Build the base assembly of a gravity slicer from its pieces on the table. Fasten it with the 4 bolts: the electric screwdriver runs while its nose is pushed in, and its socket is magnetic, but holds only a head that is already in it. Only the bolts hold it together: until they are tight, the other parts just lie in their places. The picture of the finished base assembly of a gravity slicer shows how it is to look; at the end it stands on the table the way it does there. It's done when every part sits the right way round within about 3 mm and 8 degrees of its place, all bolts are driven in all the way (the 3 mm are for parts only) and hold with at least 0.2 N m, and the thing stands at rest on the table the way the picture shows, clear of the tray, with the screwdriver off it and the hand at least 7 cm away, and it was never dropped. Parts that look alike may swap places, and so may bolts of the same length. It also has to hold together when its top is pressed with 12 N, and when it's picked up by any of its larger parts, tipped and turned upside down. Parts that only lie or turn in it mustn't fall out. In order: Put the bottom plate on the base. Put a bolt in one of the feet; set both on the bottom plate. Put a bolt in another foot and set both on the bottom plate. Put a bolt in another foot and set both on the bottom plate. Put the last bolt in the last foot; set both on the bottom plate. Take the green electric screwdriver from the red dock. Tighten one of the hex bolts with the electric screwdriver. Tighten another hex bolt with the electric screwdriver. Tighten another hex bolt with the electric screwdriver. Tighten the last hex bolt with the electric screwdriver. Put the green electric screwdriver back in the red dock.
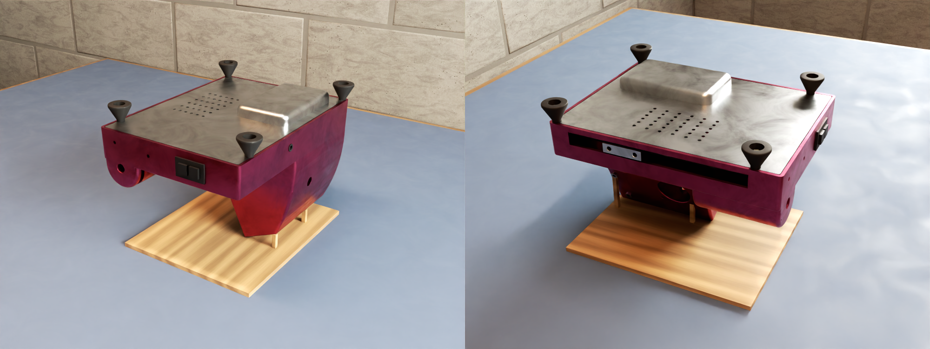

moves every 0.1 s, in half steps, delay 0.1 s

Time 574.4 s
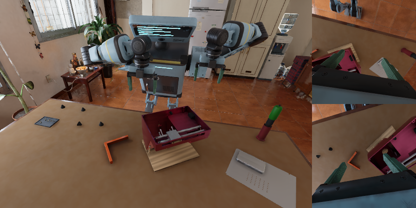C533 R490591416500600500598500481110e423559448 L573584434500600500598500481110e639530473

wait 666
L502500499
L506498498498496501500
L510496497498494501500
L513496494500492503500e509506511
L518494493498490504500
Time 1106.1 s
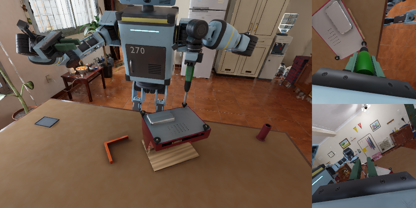C533 R434532393597490479483534407018e377570475 L546575422500600499536501593038e616540449

hold
hold
hold
hold
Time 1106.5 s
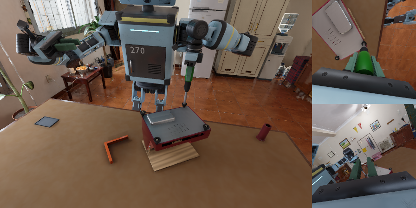C533 R434532393597490479483534407018e377570475 L546575422500600499536501593038e616540449

hold
L500508500
hold
L500508500
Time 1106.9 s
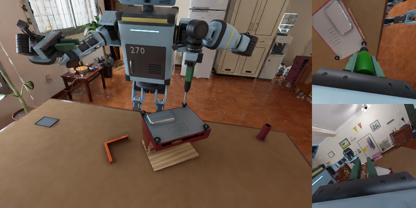C533 R434532393597490479483534407018e377570475 L546576422500600499536501593038e616540449

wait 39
L500504500
L500492500
L500474500
L497458500e495478494
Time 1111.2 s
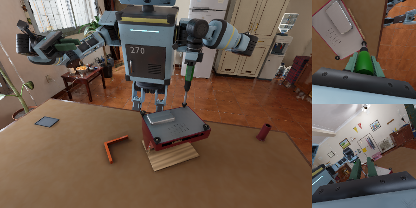C533 R434532393597490479483534408018e377570475 L546574422500600500536501593038e616539449

L489446496
L460460484e466470466
L433478471e444470450
L415492462e429474442
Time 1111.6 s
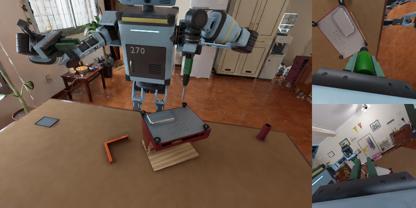C533 R434532393597490479483534407018e377570475 L538565419500600500536500593038e608533442

L409498459e426468448
L411502461
L412498462
L409500462
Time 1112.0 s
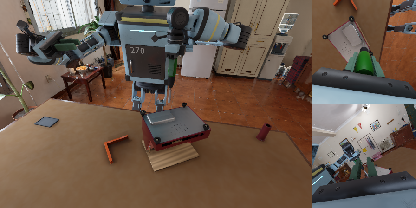C533 R434532393597490479483534407018e377570475 L519565411500600500536500593038e591529431

L408500461e413488464
L408498461
L415498462
L433506471
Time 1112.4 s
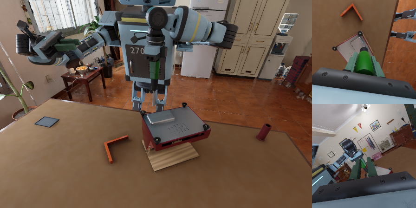C533 R434532393597490479483534407018e377570475 L499565403500600500536500593038e572527425

L453518480
L477524488
L492520497
L500510500
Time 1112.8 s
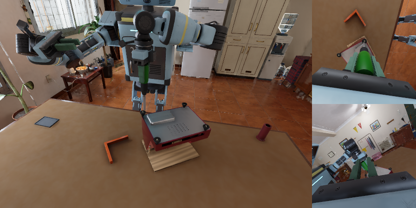C533 R434532393597490479483534408018e377570475 L493570400500600500536501593038e565528423

hold
hold
hold
hold
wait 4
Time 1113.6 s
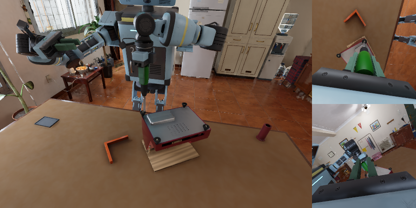C533 R434532393597490479483534408018e377570475 L493570400500600499536501593038e566529423

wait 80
L495500504
L491502505
L488502505
L490502503
L494504502
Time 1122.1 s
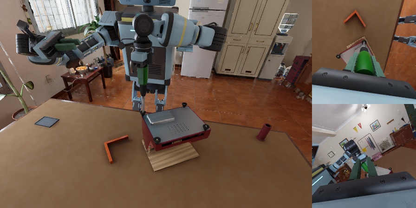C533 R434532393597490479483534408018e377570475 L491571401500600499536501593038e564529423

hold
L500502500
L500502500
L500502500
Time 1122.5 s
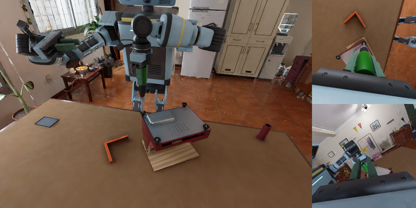C533 R434532393597490479483534408018e377570475 L491572401500600499536501593038e564530423

L502500499
L502502499
hold
L500504500
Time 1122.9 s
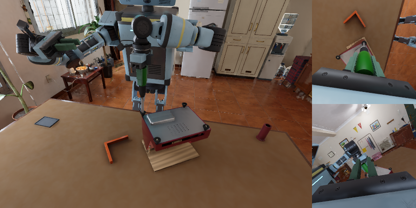C533 R434532393597490478483534408018e377570475 L491572401500600499536501593038e564530423

hold
L500506500
hold
L501506502
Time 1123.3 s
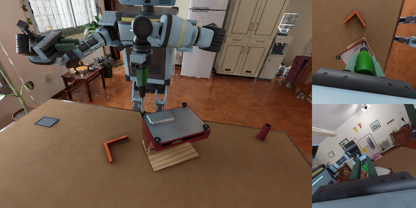C533 R434532393597490478483534408018e377570475 L491573401500600499536501593038e564530423

hold
L500508500
L498508501
L498508501
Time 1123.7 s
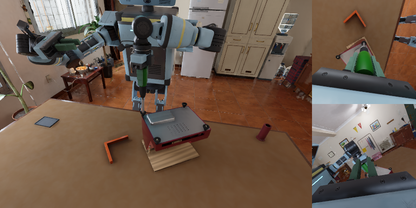C533 R434532393597490479483534408018e377570475 L491573401500600498536502593038e564530423

hold
hold
hold
hold
hold
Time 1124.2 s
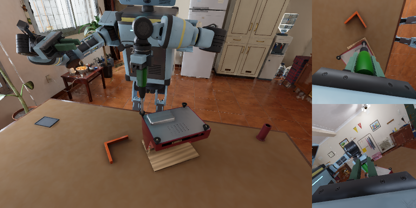C533 R434532393597490479483534408018e377570475 L491573400498600498536502593038e565530423

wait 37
L503502503
L503494503
L503488503
L501484502
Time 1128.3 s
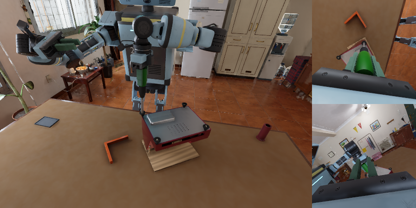C533 R434532393597490479483534408018e377570475 L491572401499600499536501593038e565530423

L498484501
hold
hold
hold
